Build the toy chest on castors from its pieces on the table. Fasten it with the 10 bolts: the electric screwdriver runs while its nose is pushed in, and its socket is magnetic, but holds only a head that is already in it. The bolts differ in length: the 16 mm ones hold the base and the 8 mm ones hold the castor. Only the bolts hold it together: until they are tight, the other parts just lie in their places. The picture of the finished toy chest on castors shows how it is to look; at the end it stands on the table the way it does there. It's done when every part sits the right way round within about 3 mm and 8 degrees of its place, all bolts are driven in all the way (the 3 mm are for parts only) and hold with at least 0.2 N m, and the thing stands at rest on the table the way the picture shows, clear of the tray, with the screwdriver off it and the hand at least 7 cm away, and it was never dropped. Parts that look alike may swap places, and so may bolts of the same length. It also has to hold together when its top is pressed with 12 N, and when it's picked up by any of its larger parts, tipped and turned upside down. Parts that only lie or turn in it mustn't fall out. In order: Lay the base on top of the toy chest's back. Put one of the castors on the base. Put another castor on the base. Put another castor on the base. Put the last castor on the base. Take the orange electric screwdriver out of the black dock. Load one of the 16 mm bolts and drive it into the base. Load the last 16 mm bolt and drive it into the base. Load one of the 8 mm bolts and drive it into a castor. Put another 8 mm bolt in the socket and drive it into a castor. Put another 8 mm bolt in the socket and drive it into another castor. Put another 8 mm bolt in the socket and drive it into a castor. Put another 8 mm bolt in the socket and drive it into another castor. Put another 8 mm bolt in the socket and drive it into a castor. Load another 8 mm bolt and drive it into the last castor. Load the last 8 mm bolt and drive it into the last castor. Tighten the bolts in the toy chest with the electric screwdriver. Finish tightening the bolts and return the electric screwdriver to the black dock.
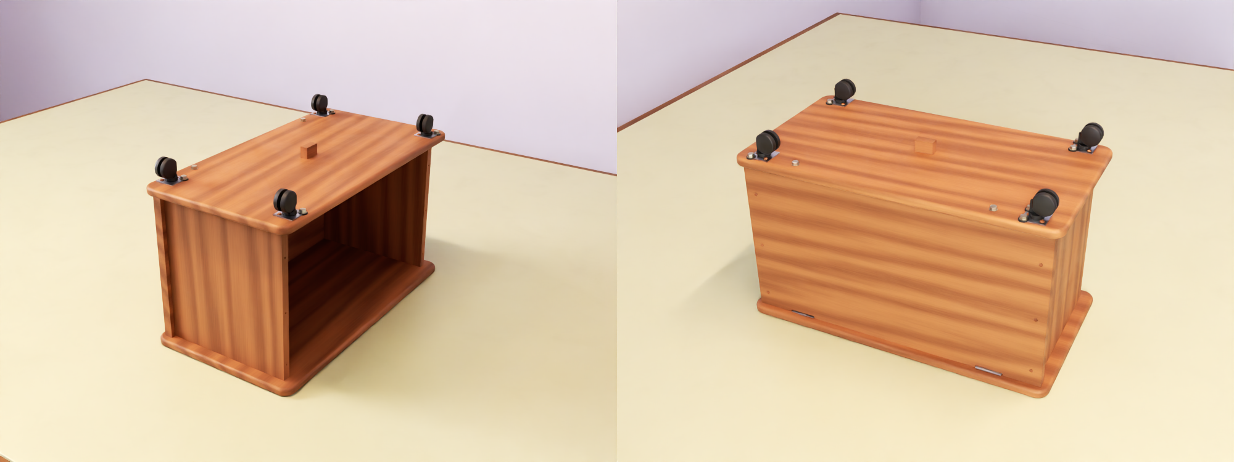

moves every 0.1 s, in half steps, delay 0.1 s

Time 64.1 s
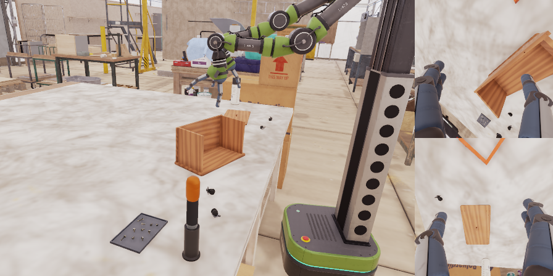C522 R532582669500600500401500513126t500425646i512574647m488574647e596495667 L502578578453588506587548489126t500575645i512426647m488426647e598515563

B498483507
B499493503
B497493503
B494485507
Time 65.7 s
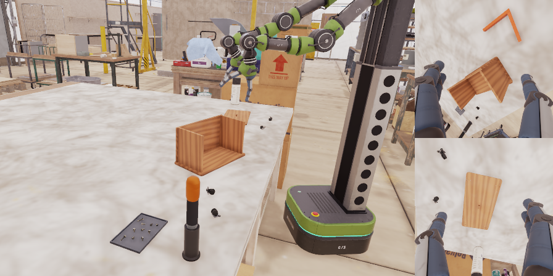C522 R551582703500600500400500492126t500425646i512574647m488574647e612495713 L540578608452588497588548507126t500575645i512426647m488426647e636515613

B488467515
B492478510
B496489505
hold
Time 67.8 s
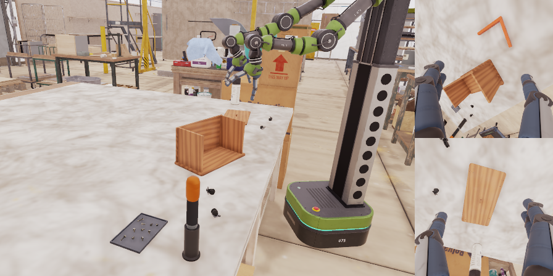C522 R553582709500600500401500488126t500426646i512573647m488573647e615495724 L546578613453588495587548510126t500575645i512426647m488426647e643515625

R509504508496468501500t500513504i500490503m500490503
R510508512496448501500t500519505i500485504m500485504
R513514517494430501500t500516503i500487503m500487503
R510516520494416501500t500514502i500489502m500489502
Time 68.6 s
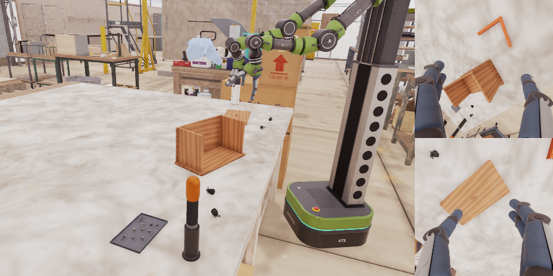C522 R554587713502600493434496425081t500453651i512552651m488552651e621503724 L546578613453588495587548510126t500575645i512426647m488426647e643515625

R511520518494406501500t500503498i500497498m500497498
R510520520494408501500t500507498i500493498m500493498
R508520522492406500500t500506497i500494498m500494498
R508522522492406500500t500511496i500489497m500489497
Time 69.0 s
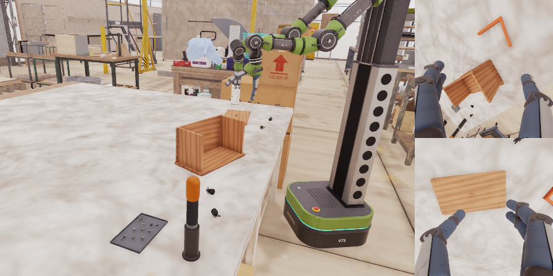C522 R555591716506599491484492402069t500459648i512545649m488545649e630513725 L546578613453588495587548510126t500575645i512426647m488426647e643515625

R508522522491406502500t500513496i500486497m500486497
R506524520491408502500t500515495i500484496m500484496
R506522520491408502500t500508497i500491498m500491498
R506522520491408502500t500505497i500494498m500494498
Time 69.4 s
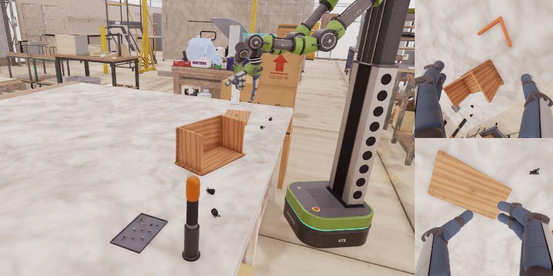C522 R556595720511599491538487408037t500475643i512529645m488529645e639521728 L546578613453588495587548510126t500575645i512426647m488426647e643515625

R508522522491406502500t500500498i500500498m500500498
R508524522491406502500t500503498i500497498m500497498
R508524522492412500500t500503497i500498497m500498497
R507522518494418501500t500503497
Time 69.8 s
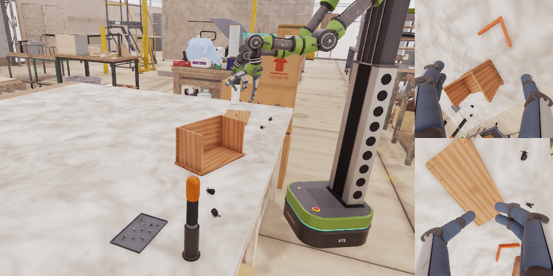C522 R557599723515599493580483443031t500478640i512526643m488526643e646527732 L546578613453588495587548510126t500575645i512426647m488426647e643515625

R503514515493434503500i500499498m500499498
R504508511495452503500t500505493i500491491m500491491
R503504507498474502500t500513482i500485483m500485483
R504500503498488500500i500488486m500488486
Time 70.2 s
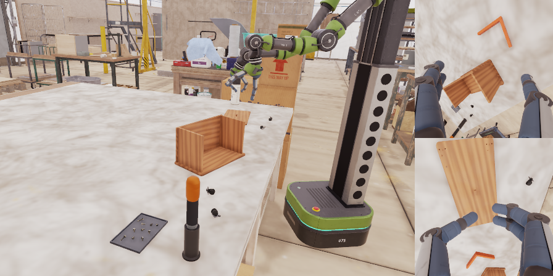C522 R558602726517598496596483477018t500483634i512519636m488519636e650529735 L546578614453588495587548510126t500575645i512426647m488426647e643515625

Rt500498499i500499498m500499498
Rt500491506i500505504m500505504
hold
Rt500496502
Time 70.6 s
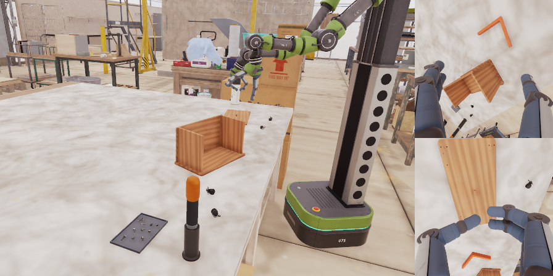C522 R558602726517598496596482480012t500485628i512514630m488514630e650529736 L546578614453588495587548510126t500575645i512426647m488426647e643515625

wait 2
R502502500 L502502500
R502512500e494510499 L502512500e494508499
R502526500e496526499 L502526500e494524499
R502544500e496546499 L504542501e496544499
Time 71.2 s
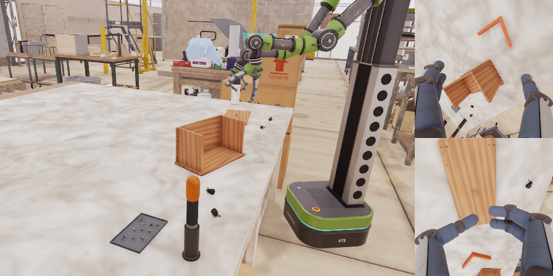C522 R558602726517598496596482480016t500483629i512516631m488516631e650529736 L546579614452588495587548510126t500575645i512426647m488426647e643515625

R502558500e496560499 L504556501e496558499
R502570500e496570499 L502568500e496568499
R502576500e496580499 L502576500e494578499
R502580500e496590499 L502582500e494586499
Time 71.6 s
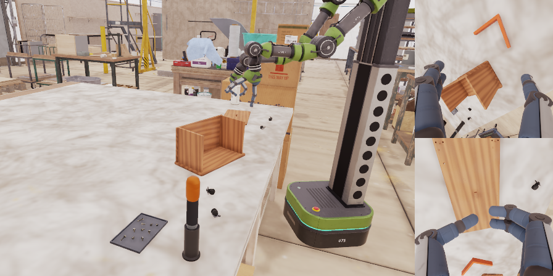C522 R558612726517598496596482480016t500483629i512516631m488516631e650538736 L546588614452588495587548510126t500575645i512426647m488426647e643524625

R500580500e496596499 L502582500e494592499
R502576500e496602499 L502576500e492596498
R500568500e496602499 L502568500e492596498
R500556500e498596500 L500556500e490590498
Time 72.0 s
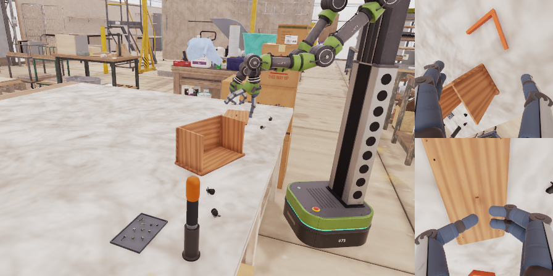C522 R558626726516599496596483480016t500483629i512516631m488516631e650548736 L546602614451587495587549510126t500575645i512426647m488426647e644535625

R500542500e496586499 L500540500e490576498
R500524500e496568499 L500522500e488558498
Re496546499 Le490540498
R500500500
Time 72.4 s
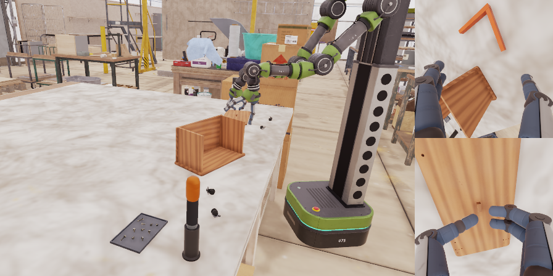C522 R558634726517599496596483480016t500483629i512516631m488516631e650558736 L546610614452587495587549510126t500575645i512426647m488426647e644545625

hold
hold
hold
hold
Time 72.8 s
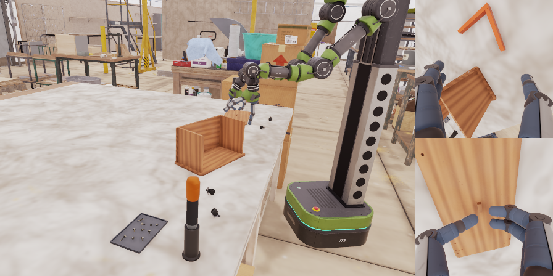C522 R558634726517598496596482480016t500483629i512516631m488516631e650562736 L546610614453588495587548510126t500575645i512426647m488426647e643548625

hold
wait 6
L504496501500500502500
L510488502499500506500
L520476504498500512500
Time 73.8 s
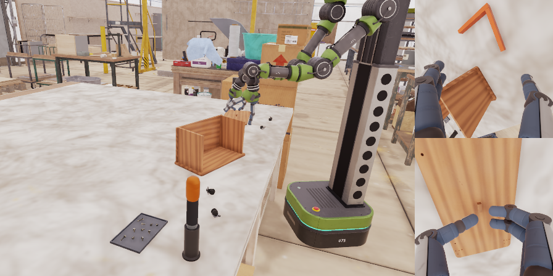C522 R558634726517598496596482480016t500483629i512516631m488516631e650562736 L546610614452588495587548510126t500575645i512426647m488426647e643548625

L535456507498500520500
L549436508496500530500
L564418508494500540500
L572410508494500544500
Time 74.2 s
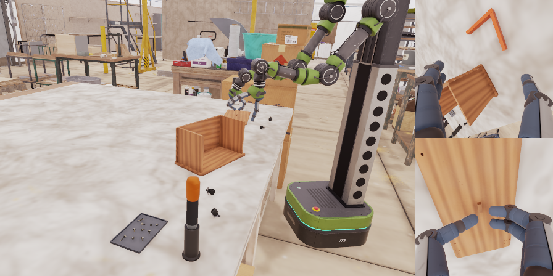C522 R558634726517598496596482480016t500483629i512516631m488516631e650562736 L551602614441581493580559510126t500575645i512426647m488426647e653556626

L572412508494500544500
L562424504495500538500
L546442503497500528500
L530460502498500520500
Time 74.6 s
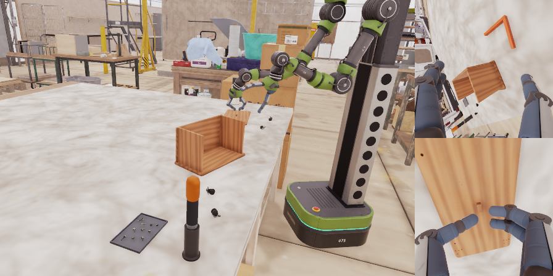C522 R558634726517598496596482480016t500483629i512516631m488516631e650561736 L562588615424564491564577507126t500575645i512426647m488426647e673566628

L516478501
hold
hold
hold
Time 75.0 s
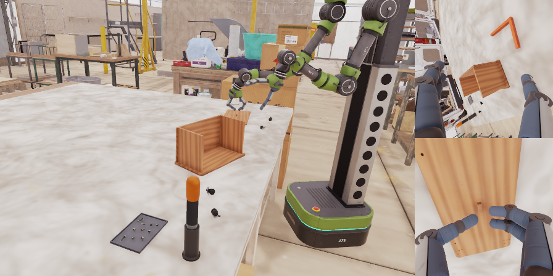C522 R558634726517598496596482480016t500483629i512516631m488516631e650561736 L565584615420559491559581507126t500575645i512426647m488426647e679568629

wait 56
R502506500
R502518502502502502500
R502530502
R502536502
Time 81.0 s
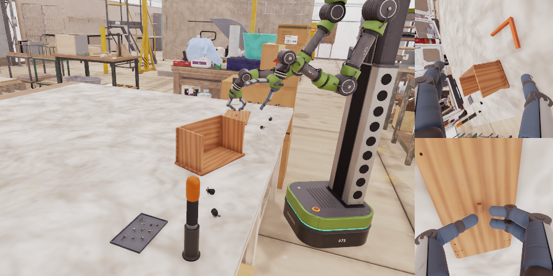C522 R558635726517598496596482479016t500483629i512516631m488516631e650561736 L565584615420559491559581507126t500575645i512426647m488426647e679568629

R502532500
R502524500
R502516500
hold
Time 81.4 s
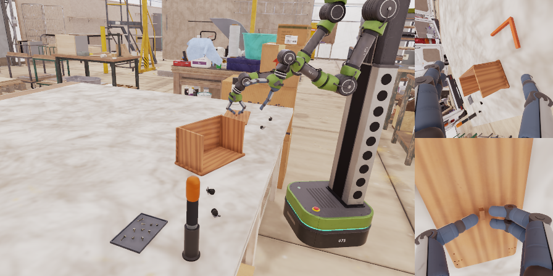C522 R558641726517599497596483479016t500483629i512516631m488516631e648561736 L565584615420559491559581507126t500575645i512426647m488426647e679568629

hold
hold
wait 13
R502504500
R502510500498500500500
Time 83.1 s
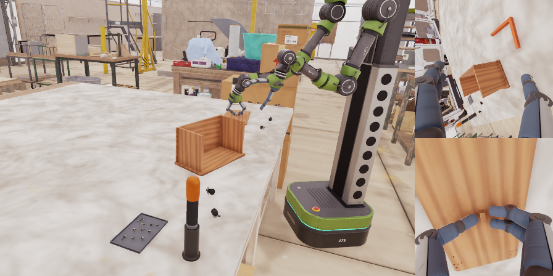C522 R558642726516599497596483479016t500483629i512516631m488516631e648561735 L565584615420559491559581507126t500575645i512426647m488426647e679568629

R502516500
R502518500
R504516501
R506512501t500497503
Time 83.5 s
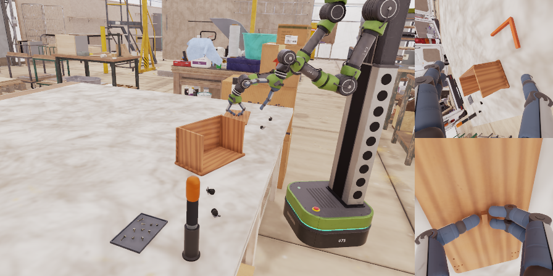C522 R557644726516599496596484479013t500485627i512516631m488516631e647560736 L565584615420559491559581507126t500575645i512426647m488426647e679568629

R506508499t500496504
Rt500500504i500495500m500495500
Rt500501503
Rt500501503i500495500m500495500
Rt500502503i500500499m500500499
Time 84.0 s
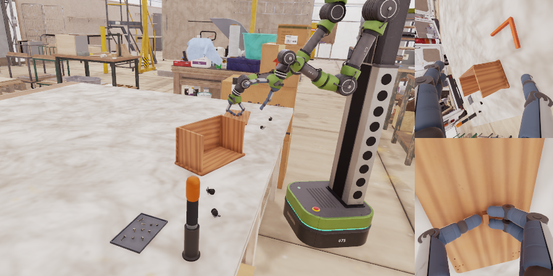C522 R557644726516599496596484479007t500488627i512513631m488513631e647560736 L565584615420559491559581507126t500575645i512426647m488426647e679568629

R508508502t500502503i500501500
Rt500502503
R508510502t500499500i500496498m500496498
Rt500503497i500491495m500491496
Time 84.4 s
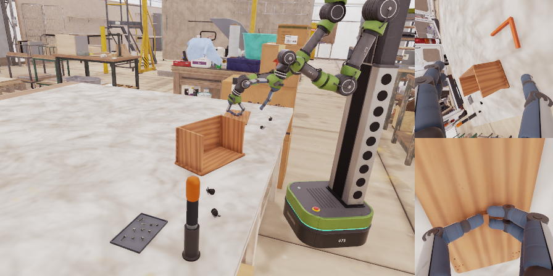C522 R557644726516599496596484479004t500492628i512514631m488514630e647560735 L565584615420559491559581507126t500575645i512426647m488426647e679568629

Rt500508494i500488493m500488494
Ri500489495
Ri500491496m500491496
hold
R506506501
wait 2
R506504501
R506496501
R508488502
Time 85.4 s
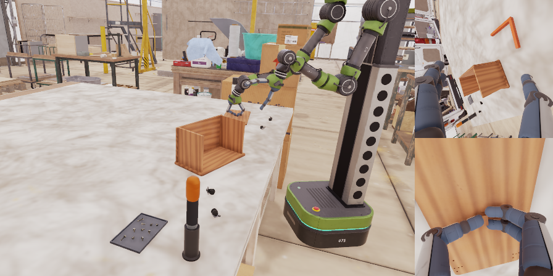C522 R557645726516599496596483479001t500492625i512510629m488510629e647560735 L565584615420559491559581507126t500575645i512426647m488426647e679568629

R506480499
R504472499t500508495i500491495m500491495
R500466498t500509495i500491495m500491495
R502464500
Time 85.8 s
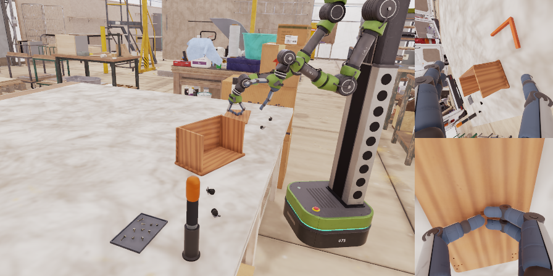C522 R558642726517598496596483479000t500493626i512509630m488509630e648561736 L565584615420559491559581507126t500575645i512426647m488426647e679568629

R502466500
R500470502t500510494i500490495m500490495
R500478502m500490494
Ri500490494
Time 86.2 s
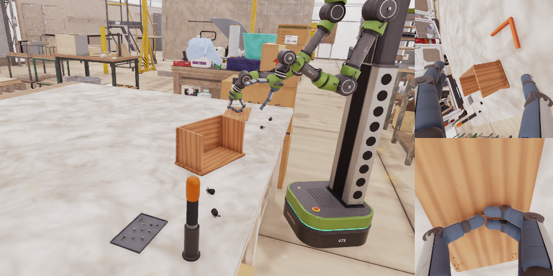C522 R558637726517599496596483479000t500493626i512509630m488509630e650561736 L565584615420559491559581507126t500575645i512426647m488426647e679568629

Rt500511493m500490494
hold
hold
hold
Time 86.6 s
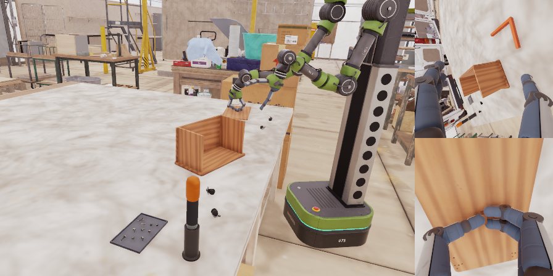C522 R557636726517598496596483479000t500493627i512509631m488509631e650561736 L565584615420559491559581507126t500575645i512426647m488426647e679568629

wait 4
R498488498500502500500
R493476495500506500500
R487454491500514500500
R486434489500522500500
R482412488500530500500
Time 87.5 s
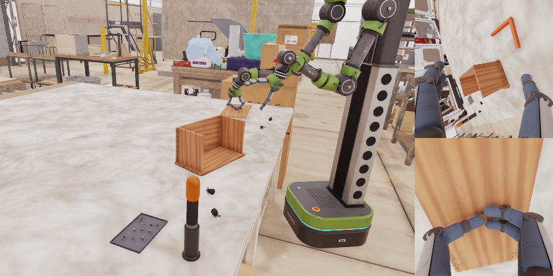C522 R556632725517598495595483474000t500493627i512509631m488509631e649561736 L565584615420559491559581507126t500575645i512426647m488426647e679568629

R480398488500536500500
R476392487500540500500
R474390487500540500500
R474392487500540500500
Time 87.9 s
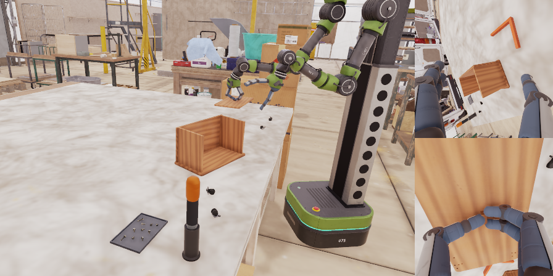C522 R552615723515599491588483455000t500493627i512509631m488509631e645559734 L565584615420559491559581507126t500575645i512426647m488426647e679568629

R474390485500540500500
R479392484502540500500
R479394482502540500500
R481400484500538500500
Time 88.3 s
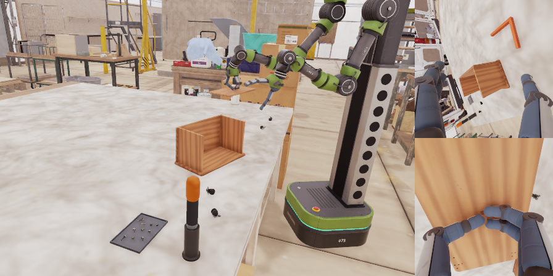C522 R547597720512599488574483435000t500493627i512509631m488509631e639554732 L565584615420559491559581507126t500575645i512426647m488426647e679568629

R482408488500534498500
R485428493500526498500
R491450496500518498500
R496472499500510500500
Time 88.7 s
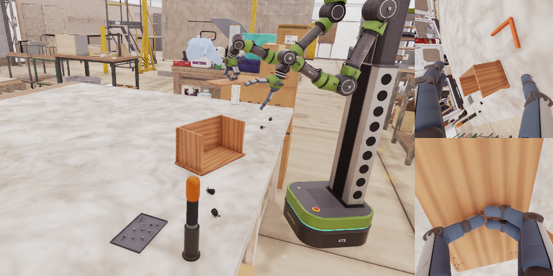C522 R544583718510599486561483422000t500493627i512509631m488509631e632548729 L565584615420559491559581507126t500575645i512426647m488426647e679568629

Rt500511492
hold
hold
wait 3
Ri500490494 B503505504
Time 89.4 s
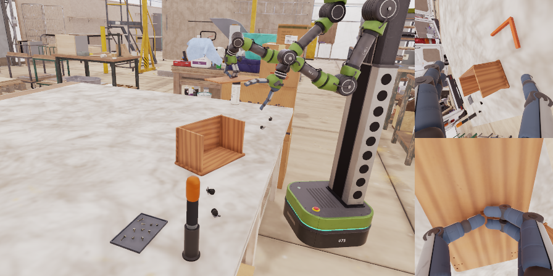C522 R543581718510599486558483420000t500493627i512509631m488509631e630547729 L565584615420559491559581507126t500575645i512426647m488426647e679568629

B509516513
B517529525
B523541534
B527549540
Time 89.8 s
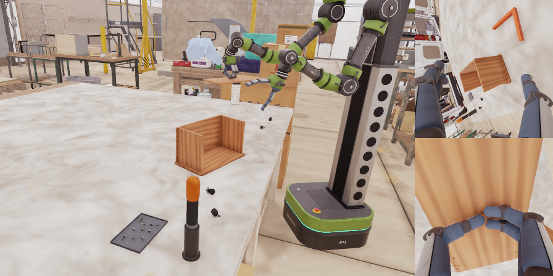C522 R540581708510598485561482423000t500493627i512509631m488509631e626546719 L566583605420559487558581509126t500575645i512426647m488426647e679568621

B529553543
B528552543
B525547539
B520537532
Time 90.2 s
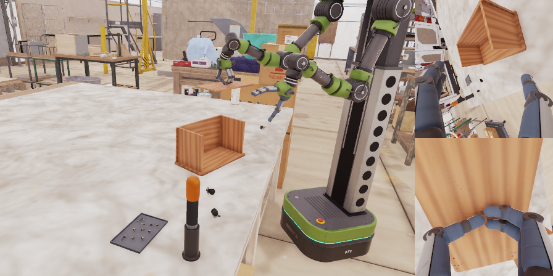C522 R530581660512599488570483431000t500493627i512509631m488509631e614546685 L567585561423560479557580517126t500575645i512426647m488426647e679568594

B514525522
B507512511
B506508507
B513513513
